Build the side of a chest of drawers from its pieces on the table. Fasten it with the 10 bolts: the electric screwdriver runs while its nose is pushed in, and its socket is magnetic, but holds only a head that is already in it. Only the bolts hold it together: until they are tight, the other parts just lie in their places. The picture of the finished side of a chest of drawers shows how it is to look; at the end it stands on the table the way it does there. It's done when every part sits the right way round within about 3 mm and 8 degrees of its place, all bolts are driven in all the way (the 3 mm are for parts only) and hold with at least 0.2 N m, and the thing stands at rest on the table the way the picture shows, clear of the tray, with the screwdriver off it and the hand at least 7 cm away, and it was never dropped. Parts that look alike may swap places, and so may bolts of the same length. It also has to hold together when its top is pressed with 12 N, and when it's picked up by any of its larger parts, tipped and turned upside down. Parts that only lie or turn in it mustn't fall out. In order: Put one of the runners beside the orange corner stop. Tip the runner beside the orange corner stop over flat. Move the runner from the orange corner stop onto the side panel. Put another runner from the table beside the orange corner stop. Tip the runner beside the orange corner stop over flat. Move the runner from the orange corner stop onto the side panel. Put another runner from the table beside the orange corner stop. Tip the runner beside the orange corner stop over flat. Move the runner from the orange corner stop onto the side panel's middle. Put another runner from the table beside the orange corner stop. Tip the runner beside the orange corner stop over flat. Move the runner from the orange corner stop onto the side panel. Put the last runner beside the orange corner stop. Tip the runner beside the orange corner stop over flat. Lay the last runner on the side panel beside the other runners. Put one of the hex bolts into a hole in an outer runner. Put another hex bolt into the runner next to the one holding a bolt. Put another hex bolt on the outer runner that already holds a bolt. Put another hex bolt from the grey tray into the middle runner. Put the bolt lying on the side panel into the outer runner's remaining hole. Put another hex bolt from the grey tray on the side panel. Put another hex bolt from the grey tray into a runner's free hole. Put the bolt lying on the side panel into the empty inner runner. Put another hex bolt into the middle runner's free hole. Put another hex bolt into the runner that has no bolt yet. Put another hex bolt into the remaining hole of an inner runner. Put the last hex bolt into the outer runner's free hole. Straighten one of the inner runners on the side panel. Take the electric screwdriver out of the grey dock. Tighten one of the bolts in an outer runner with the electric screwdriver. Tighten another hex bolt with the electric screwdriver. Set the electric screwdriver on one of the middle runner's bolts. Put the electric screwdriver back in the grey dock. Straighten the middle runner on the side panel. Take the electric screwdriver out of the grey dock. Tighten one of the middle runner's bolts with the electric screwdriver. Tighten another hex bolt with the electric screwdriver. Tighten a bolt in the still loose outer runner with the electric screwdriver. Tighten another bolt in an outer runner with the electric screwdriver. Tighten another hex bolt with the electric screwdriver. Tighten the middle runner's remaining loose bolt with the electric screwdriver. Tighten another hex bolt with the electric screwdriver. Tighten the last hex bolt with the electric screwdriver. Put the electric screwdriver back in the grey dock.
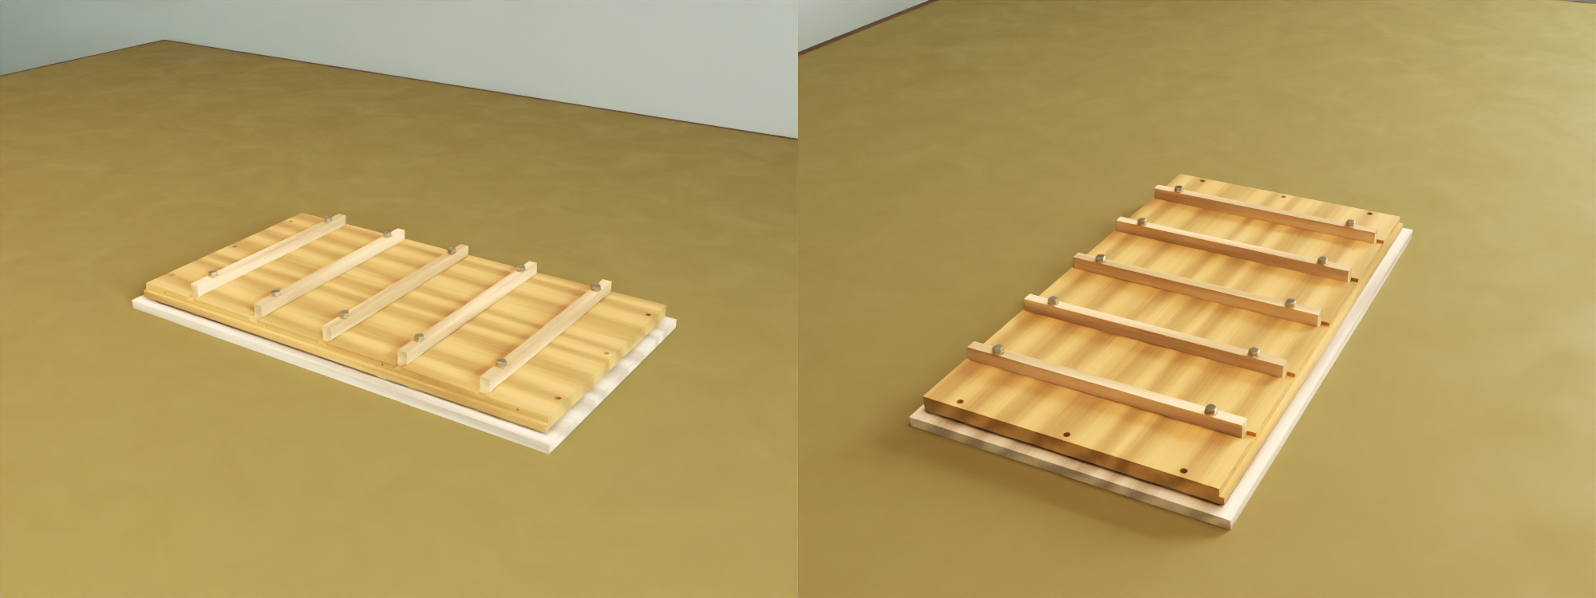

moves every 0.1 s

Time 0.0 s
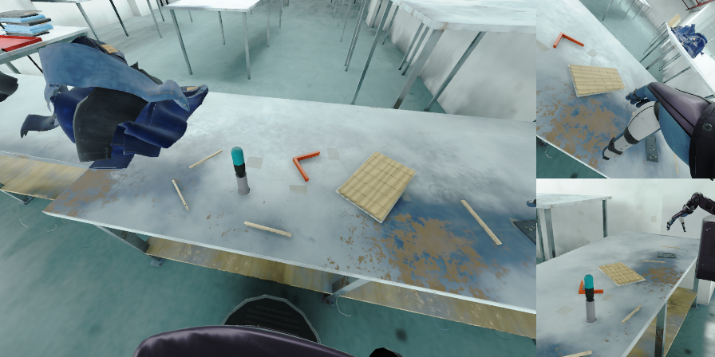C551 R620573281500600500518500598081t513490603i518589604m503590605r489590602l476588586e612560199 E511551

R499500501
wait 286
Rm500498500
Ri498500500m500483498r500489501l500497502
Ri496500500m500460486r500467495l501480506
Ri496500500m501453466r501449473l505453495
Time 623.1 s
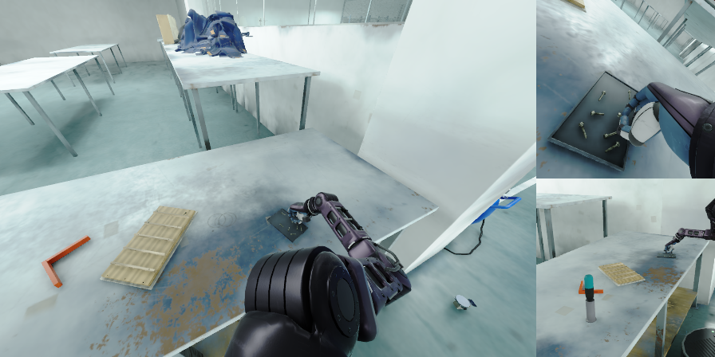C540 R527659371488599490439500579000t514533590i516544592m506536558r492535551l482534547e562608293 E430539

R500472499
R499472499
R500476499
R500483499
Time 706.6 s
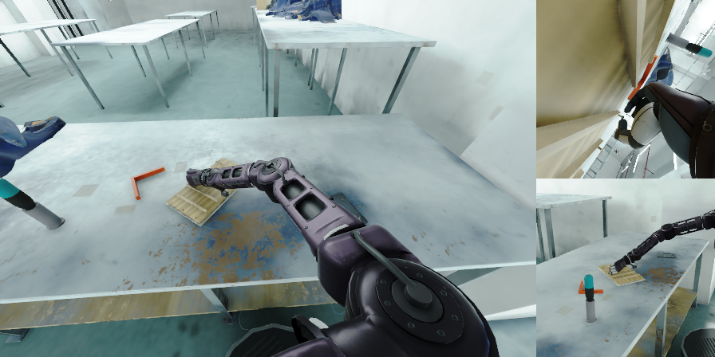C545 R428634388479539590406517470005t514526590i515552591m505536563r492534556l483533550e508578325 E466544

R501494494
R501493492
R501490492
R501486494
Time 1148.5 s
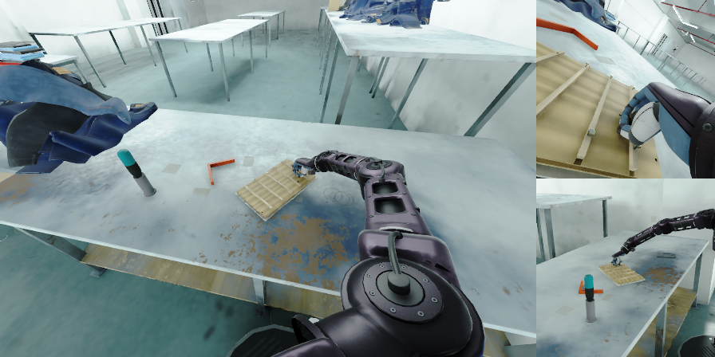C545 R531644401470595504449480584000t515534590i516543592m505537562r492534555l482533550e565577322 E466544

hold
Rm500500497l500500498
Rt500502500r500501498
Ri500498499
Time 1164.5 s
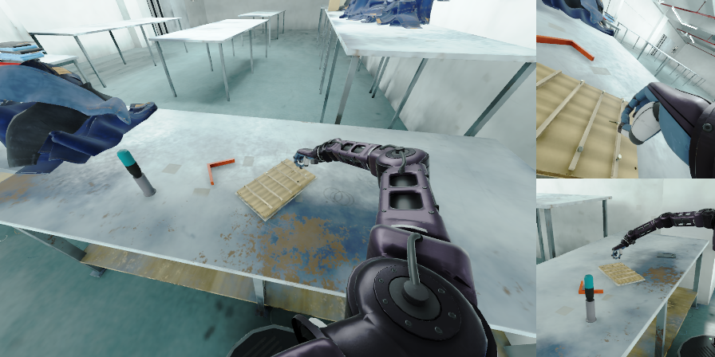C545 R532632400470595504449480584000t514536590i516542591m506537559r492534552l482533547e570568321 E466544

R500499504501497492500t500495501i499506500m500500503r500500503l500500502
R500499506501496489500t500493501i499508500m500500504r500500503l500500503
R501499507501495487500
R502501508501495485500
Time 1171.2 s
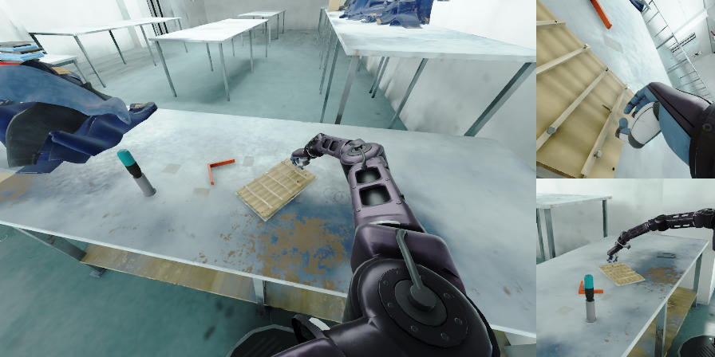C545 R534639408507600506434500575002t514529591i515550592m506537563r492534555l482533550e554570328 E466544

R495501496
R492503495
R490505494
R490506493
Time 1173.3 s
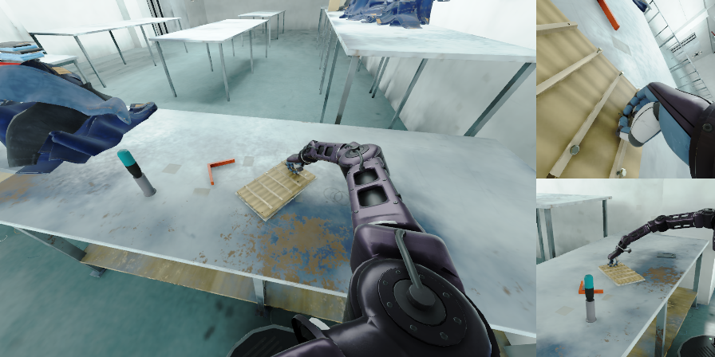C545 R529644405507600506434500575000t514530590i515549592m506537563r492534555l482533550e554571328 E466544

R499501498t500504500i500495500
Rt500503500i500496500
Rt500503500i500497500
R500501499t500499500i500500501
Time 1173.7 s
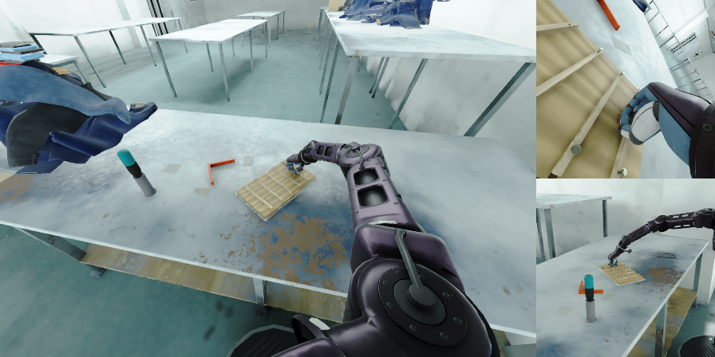C545 R528645405507600506434500575000t514535590i516543591m506537563r492534555l482533550e554571328 E466544

Rt501501499i500499499m500500498r500500499l501500499
Ri500498499m500500497r500500498l501500498
Rr500500497
Ri500499500m500500497l500500498
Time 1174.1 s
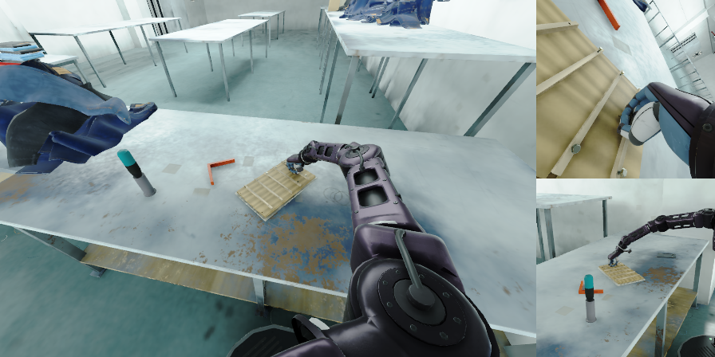C545 R529645405507600506434500575000t515534589i516542590m506537560r492534553l482533549e554571328 E466544

Rr500501498l500500498
hold
R500498499
R500495499i500500501
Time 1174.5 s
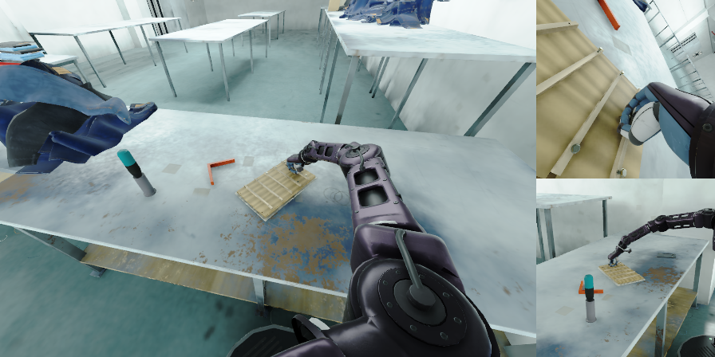C545 R529645405507600506434500575000t515535589i516542590m506537558r492535551l482533547e554571328 E466544

R499489499
R499484499t500501500
R499480498
R500476498
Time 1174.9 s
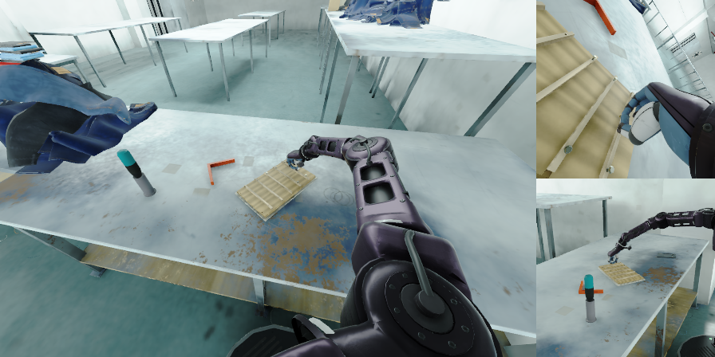C545 R529638405507600506434500575000t515535590i516543591m506537558r492535551l482533547e557566327 E466544

R500477498
R500481498r500499501e508492498
R499488498m500500501
hold
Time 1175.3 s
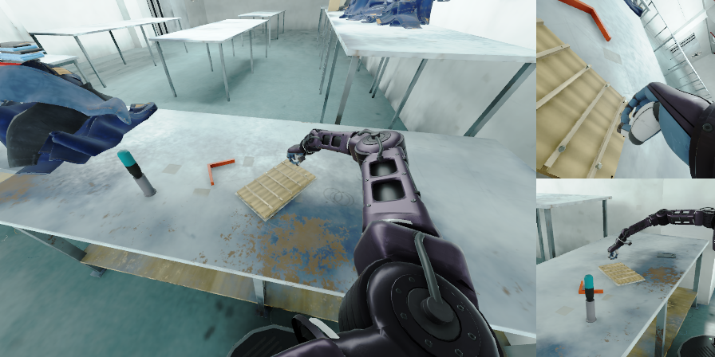C545 R529632405507600506434500575000t515535590i516542591m506537559r492534552l482533547e560562327 E466544

hold
hold
hold
hold
hold
hold
hold
hold
hold
hold
hold
Rl500500501
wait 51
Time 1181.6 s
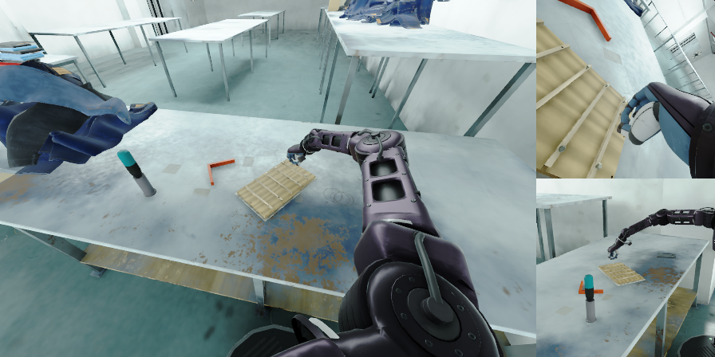C545 R529632404507600506434500575000t515535590i516542591m506537559r492534552l482533548e560562327 E466544

R501499495499499501500
R506498487498499502500
R512499477497500504500
R520499467495501506500
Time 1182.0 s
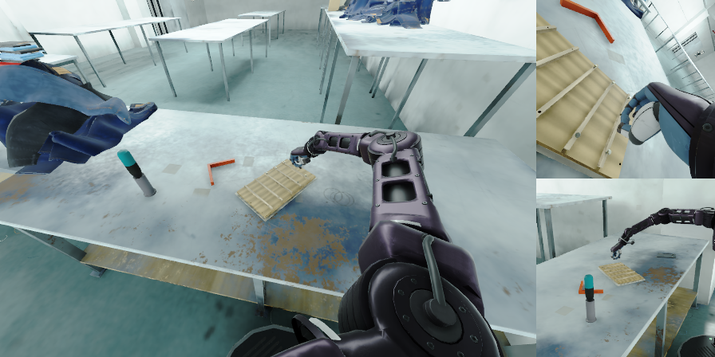C545 R531632400504600503434500575000t515535590i516542591m506537559r492534552l482533548e566560324 E466544

R525501460493500507500
R526501457493500508500
R526502456493500508500
R524503457492500508500
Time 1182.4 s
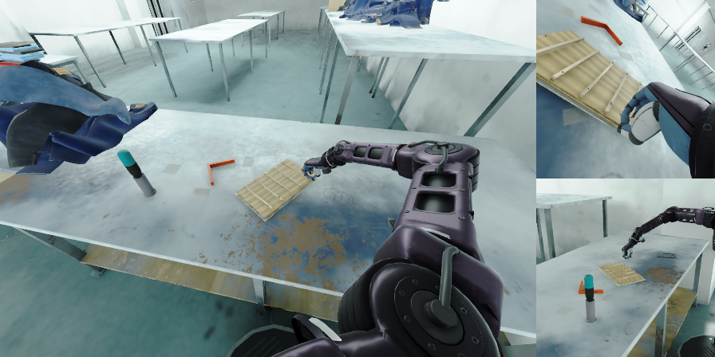C545 R543633381492599493434500575000t515535590i516542591m506537559r492534552l482533548e582560313 E466544

R522504461493500508500r500500501
R518507467494500507500
R512510476495499505500
R505514487
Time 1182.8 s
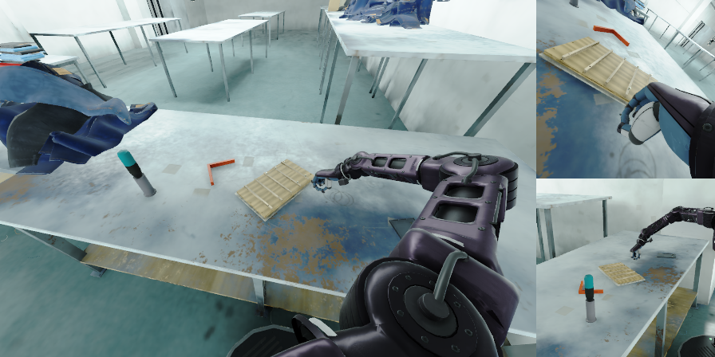C545 R549637369483598485434500575000t515535590i516542591m506537559r492534553l482533548e590560305 E466544

R501517495
R498520498
R498520499m499500501
R500517499
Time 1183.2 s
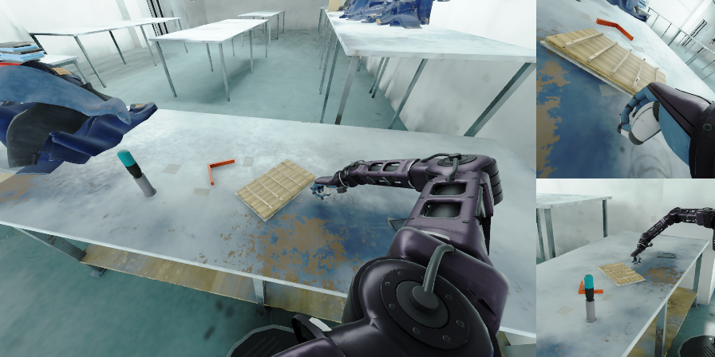C545 R549645368483597485433500575000t515535590i516542591m505537559r492534553l482533548e588562307 E466544

R500512500
R499508500
R499505500
hold
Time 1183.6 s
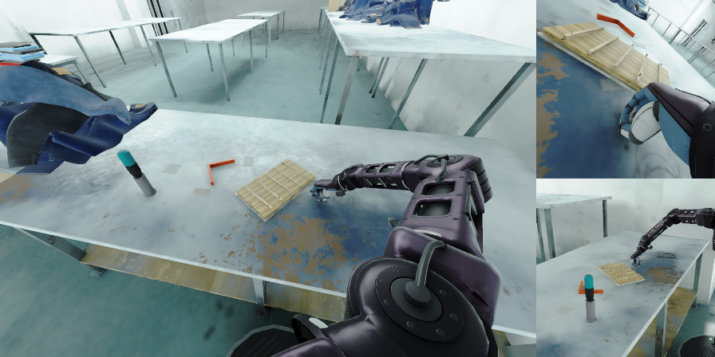C545 R549649368483597485434500575000t515535590i516542591m505537560r492534553l482533548e586563309 E466544

hold
hold
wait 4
Rt500499500i500501500
Rt500496500i500503500
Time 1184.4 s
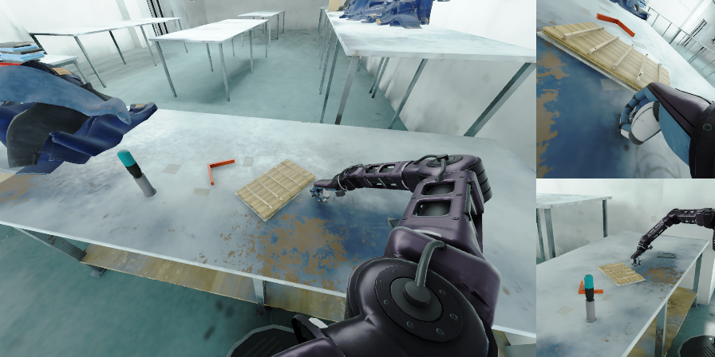C545 R549649368484597485434500575000t515535590i516543591m505537560r492534553l482533548e586564309 E466544

Rt500494500i499506500
Rt500493500i499509500m500500501r500500501l500500501
Rt500495501m500500502r500500502l500500502
hold
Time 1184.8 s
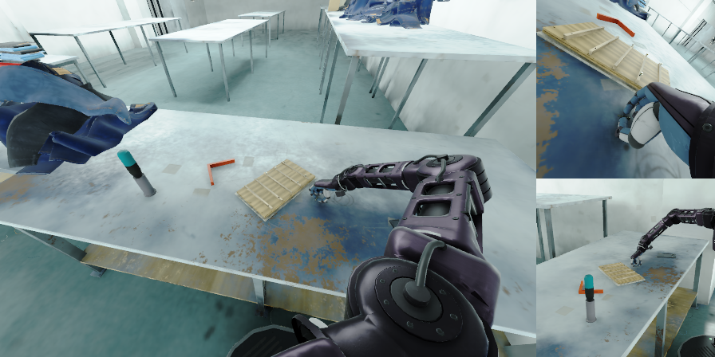C545 R549649368484597485434500575003t515528590i515551591m505537561r492534554l482533549e586564309 E466544

hold
hold
Rm500500501
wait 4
R500496499
R501493500t500502500i500498501
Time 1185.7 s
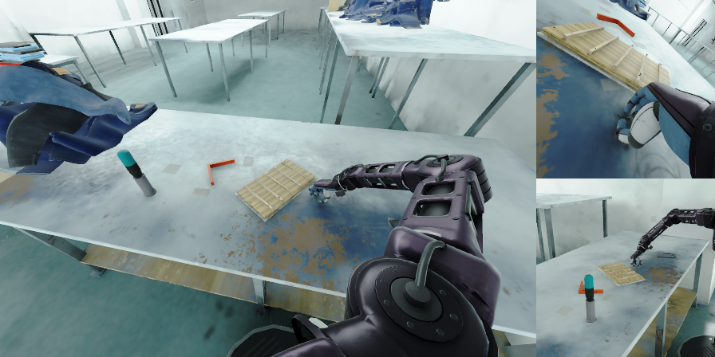C545 R549648368483597485434500575005t515527591i515553591m505537563r492534555l482533550e586563309 E466544

R504491502t500504498i500496499m500500499
R507491503t501511495i501490495m500500497r500500498l500500498
R509491505t502516491i503486491
R510492505t499497502i499502502m500500501r500500501l500500501
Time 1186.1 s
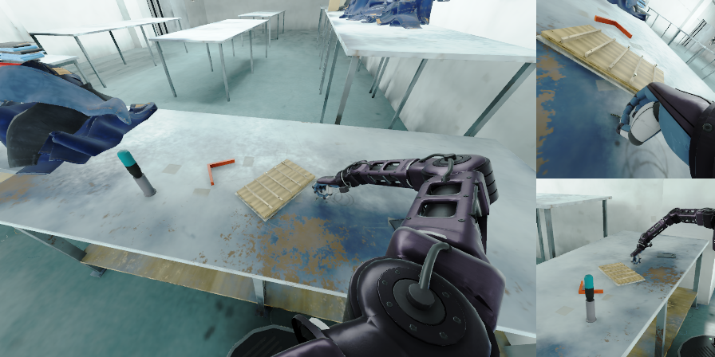C545 R552645370483597485434500575000t515535587i516545588m505536560r492534554l482533548e587562308 E466544

R507495504t499493503i499506504
hold
hold
hold
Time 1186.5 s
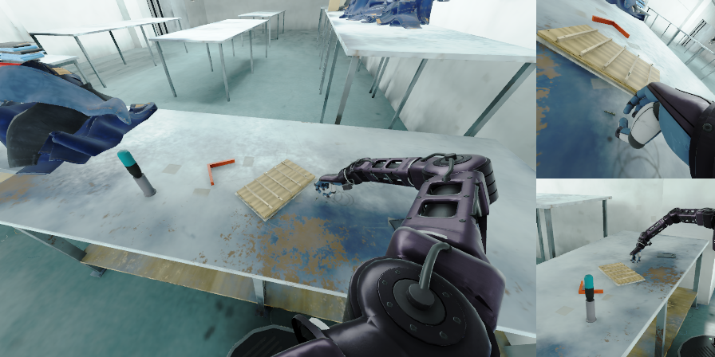C545 R554644371483597485434500575002t514529590i515550591m505537562r492534556l482533550e587562308 E466544

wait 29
Rt500499500
R497501498500501500500
R495503497
R492504496500501500500
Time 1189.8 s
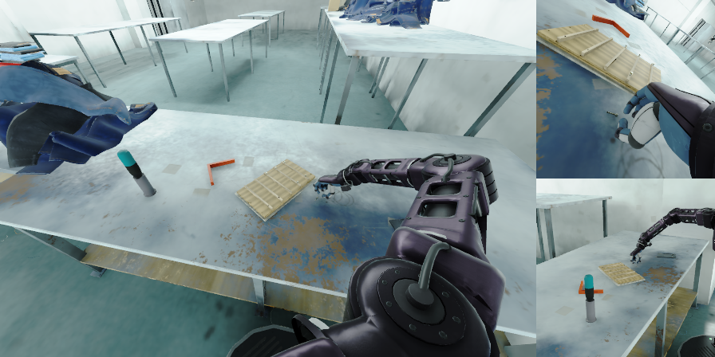C545 R553645370483597485434500575003t514528590i515550592m505537562r492534556l482533550e587562308 E466544

R490505495500502500500
R490505495
R492505496
R494505497500501500500
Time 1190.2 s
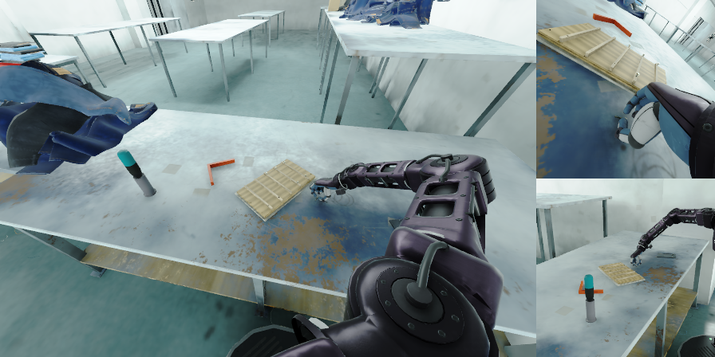C545 R549647369483597485436500576003t514528590i515550592m505537562r492534556l482533550e586563309 E466544

R497504498
R499503499
R499503500
hold
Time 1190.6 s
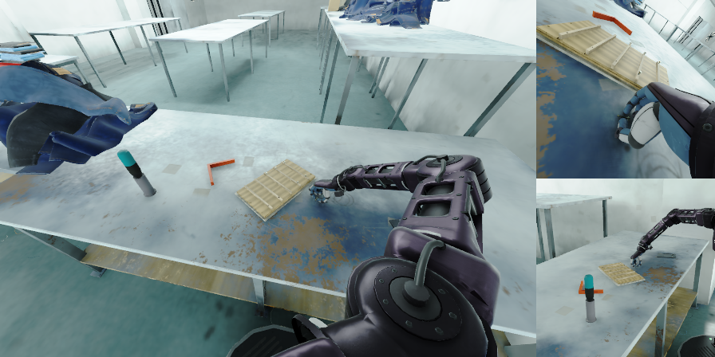C545 R549649369483597485436500577003t514528590i515550591m505537562r492534556l482533550e586564309 E466544

hold
Ri499501500
Rt500500501
Ri500501500
hold
R499500499
Rt500505500i500495500
hold
Ri500495500
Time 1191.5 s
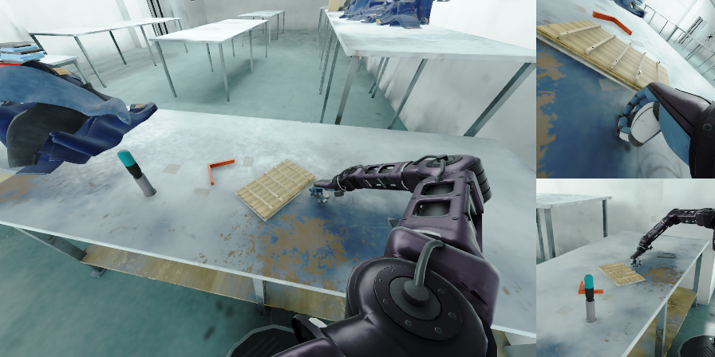C545 R549649369483597485436500577000t515531590i515548592m505536562r492534556l482533550e586564310 E466544

Rt500503500i501495500
Ri501495500
R500501499t500503500
Rt500500499i500499499
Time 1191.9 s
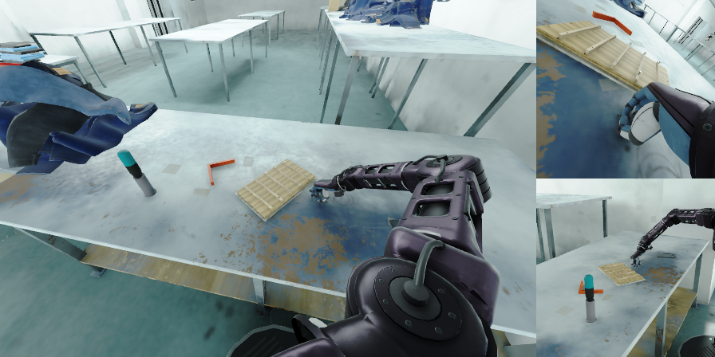C545 R549649369483597485436500577000t515533590i516544592m505536562r492534556l482533550e586564310 E466544

R499501499m500500498r500500498l500500498
R499500499t500500499m500500497
Rt500502499i500498499r500500497l500500498
R500500499m500500498l500500498
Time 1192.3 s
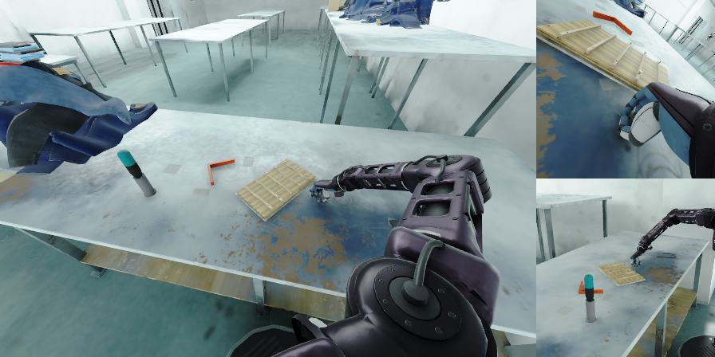C545 R549649368483597485436500577000t514533590i516544591m505537559r492534553l482533548e586564309 E466544

Rm500500498r500500498
R499501500r500501498
hold
Ri500499500
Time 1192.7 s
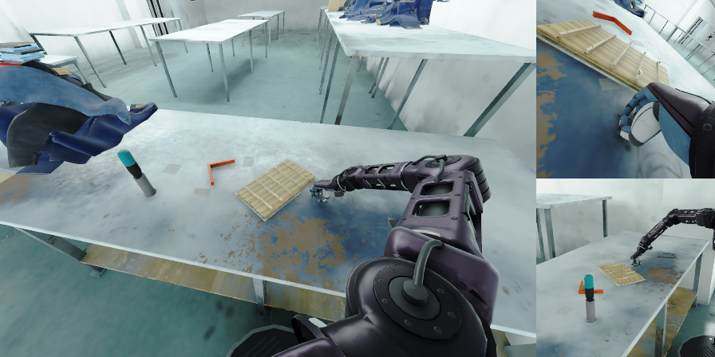C545 R549649369483597485436500577000t515533589i516544591m505537557r492535551l482533547e586564310 E466544

hold
hold
Re502504497
R499500499
R500498499t501501500
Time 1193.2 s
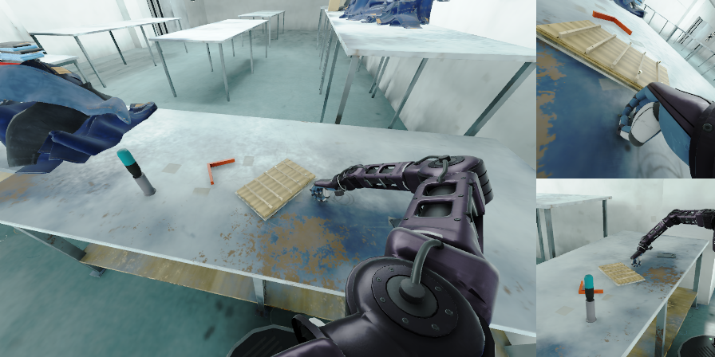C545 R549648369483597485436500577000t514533589i516544591m505537557r492535551l482533547e586564309 E466544

R500494500
R500489500r500500501
R499484500t500501500m500500501
R499480500
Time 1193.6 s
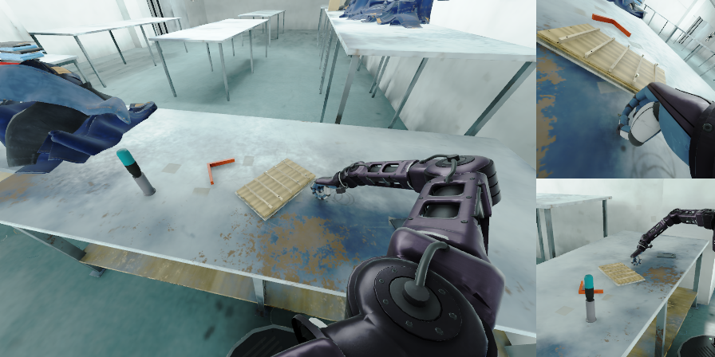C545 R549645369483597485436500577000t515533590i516544591m505536558r492535551l482533547e588562307 E466544

R500477499
R499475498
R499475499
R499479499
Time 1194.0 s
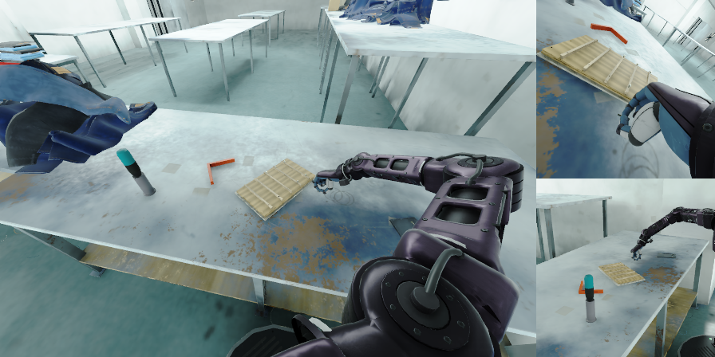C545 R550635369483597485436500577000t515533590i516544591m505536558r492535552l482533547e592560303 E466544

R499484500l500500501
R499491500
hold
R499499499
hold
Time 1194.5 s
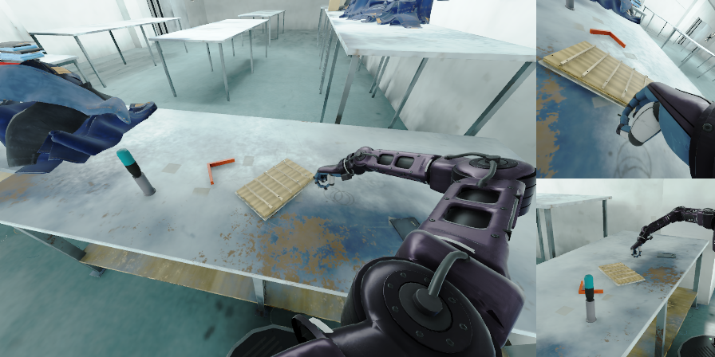C545 R549631369483597485436500577000t515533590i516544591m505536558r492535552l482533547e593559302 E466544

hold
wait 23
R497499500502499499500t499500500m500500501r500499501
R492499501504497498500
R487499502507494498500
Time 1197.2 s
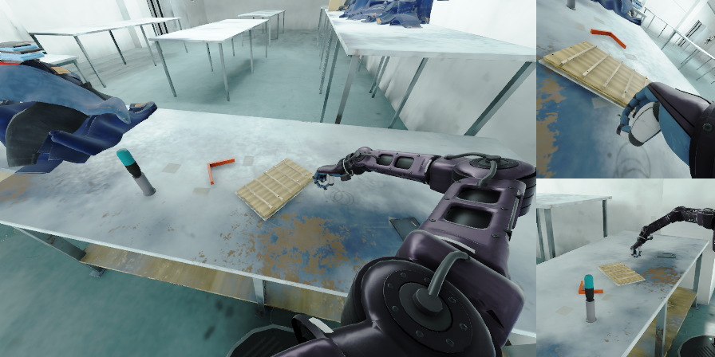C545 R548631369484598488435499576000t514533590i516544591m505536559r492534553l482533548e593559302 E466544

R482499504509492498500
R480498505512491497500m500500501
R478497505513489496500r500500501l500500501
R477497504514489496500
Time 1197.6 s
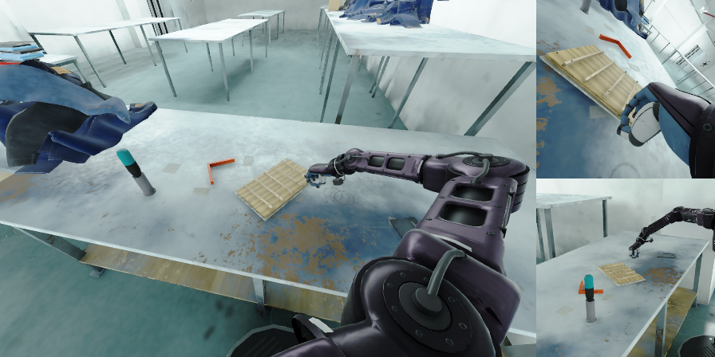C545 R542630371488599499427492567000t514533590i516544591m505536559r492534553l482533548e591559304 E466544

R475498505515488496500
R476499506515488496500
R476499506514489496500
R476500506514489496500
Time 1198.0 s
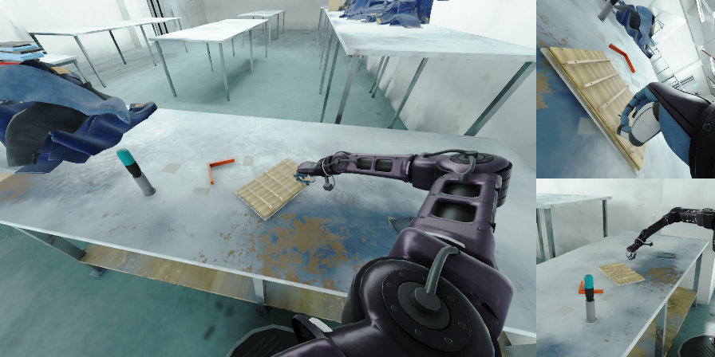C545 R531630375493598521415483549000t514533590i516544591m505536560r492534554l482533548e588560307 E466544

R476499506514488495500
R476499506514488495500m500500501
R476499506514489496500
R477499505515489496500t501500500
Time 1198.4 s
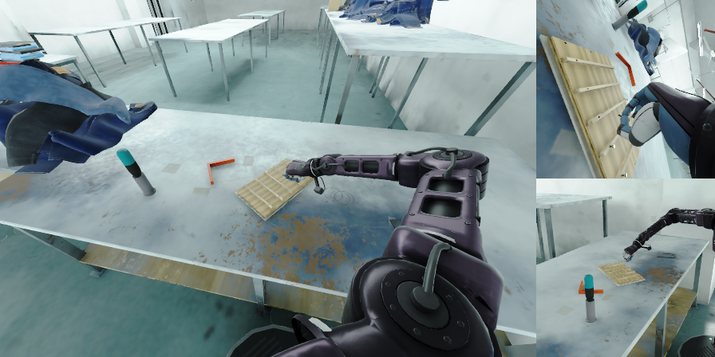C545 R523630378494593537407481533000t514533590i516544591m505536560r492534554l482533548e584561311 E466544

R478498505515488496500
R479498504514488496500
R478499504514489496500
R477499504514489496500
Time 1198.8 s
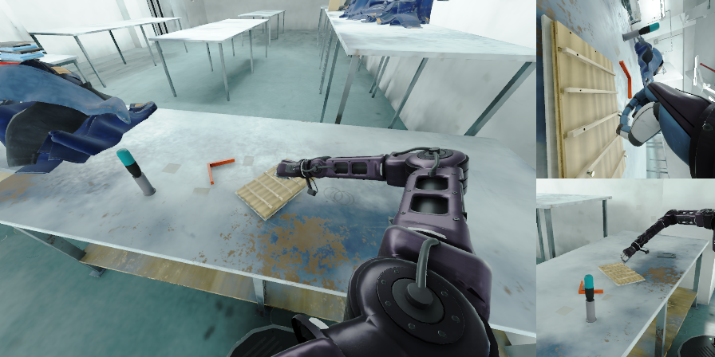C545 R514629381492584554402482512000t515533590i516544591m505536560r492534554l482533548e580564314 E466544

R476499505514489496500
R476500505514488496500
R477499506514488496500
R478499506514488496500
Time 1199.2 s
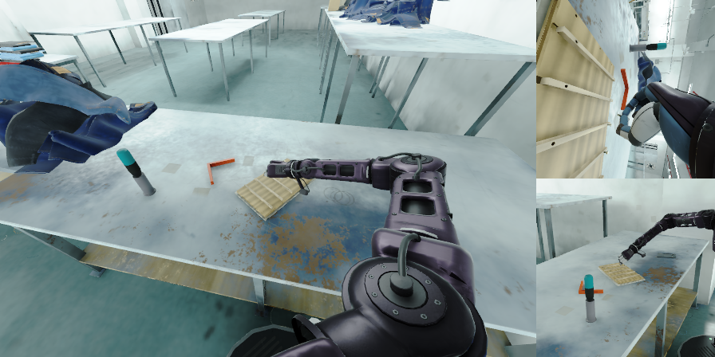C545 R503629385485570570401489490000t515533590i516544591m505536560r492534554l482533548e576570317 E466544

R478499506515488496500
R477500506515489496500
R478500506515489496500
R480501505513489496500t499500500
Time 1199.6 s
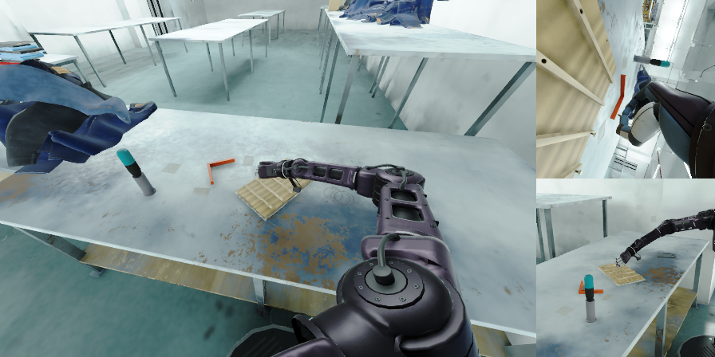C545 R494628388476556580404498473000t515533590i516544591m505536560r492534554l482533548e571580317 E466544

R483503504511491496500
R486503503509493497500
R490504503507495498500
R494503502504497499500
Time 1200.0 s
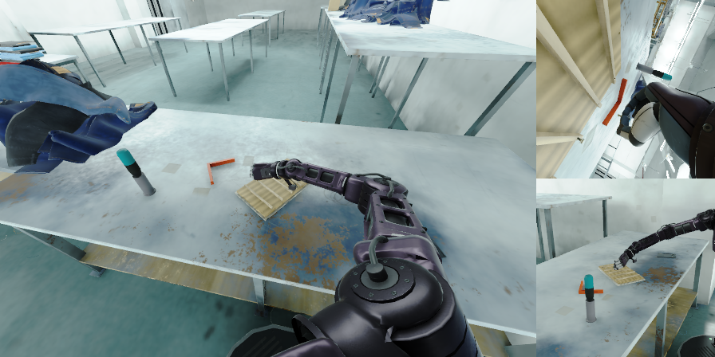C545 R489629390470547583407506463000t514533590i516544591m505536560r492534554l482533548e566587317 E466544

R497501500502499500500
hold
hold
hold
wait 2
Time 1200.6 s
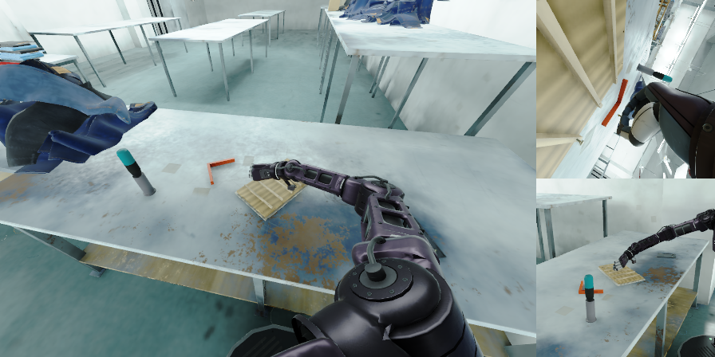C545 R487630390469545584408507462000t514533590i516544591m505536560r492534554l482533548e565588317 E466544

Rt501500500
hold
hold
hold
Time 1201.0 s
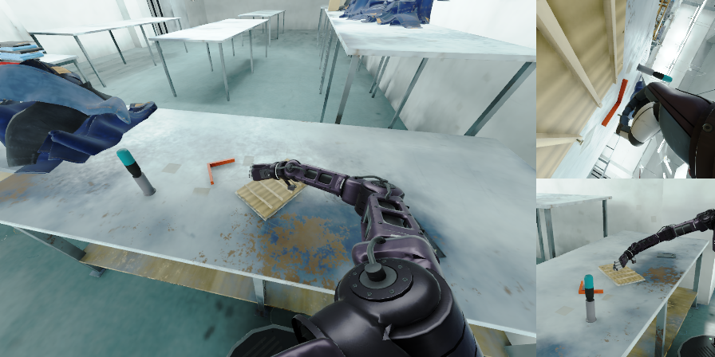C545 R487630390469545584408507462000t515532590i516544591m505536560r492534554l482533548e565588317 E466544

hold
hold
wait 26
R500501498
R500504497501500499500
